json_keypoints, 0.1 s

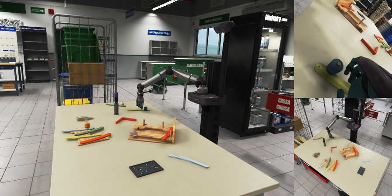R 584 -227 15, 1 2 -100, 35 94 2, 23, tips 17 20 106, 17 73 108, 6 44 74, -10 40 66, -21 39 60. Base. Camera 1309 1610 573, -38 -90 -22, -92 38 3
{"arm": {"points": [583.4, -229.0, 134.9, 576.6, -246.8, 14.5, 591.8, -206.4, 15.4], "thumb": [16.6, 20.4, 106.5], "index": [16.7, 73.4, 107.9], "middle": [6.2, 43.7, 74.4], "ring": [-9.6, 39.7, 66.1], "little": [-21.5, 39.4, 59.7]}, "base": [0.0, 0.0, 0.000]}

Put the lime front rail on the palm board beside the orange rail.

{"arm": {"points": [584.1, -228.8, 130.5, 577.2, -246.6, 10.1, 592.4, -206.0, 11.0], "thumb": [16.6, 20.6, 106.5], "index": [16.4, 74.1, 108.2], "middle": [6.2, 43.7, 74.9], "ring": [-9.7, 39.7, 66.2], "little": [-21.3, 39.4, 60.2]}}
